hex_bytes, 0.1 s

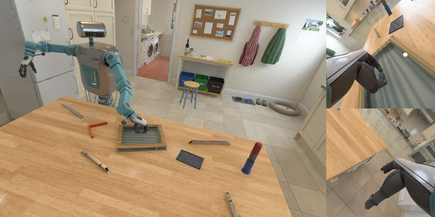R -1018 518 1311, -1 100 0, -9 0 -100, 96, tips 15 -12 123, 21 106 124, 4 106 125. L -71 699 892, 6 100 1, -98 6 -20, 0, tips 18 -36 107, 19 -54 108, 6 -45 62. Base. Camera 1501, 5 48 87, 99 -10 0

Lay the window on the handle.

800800800800800800000800800800800800800800800800800800800800800800FF2800800800800800800800800800800800800
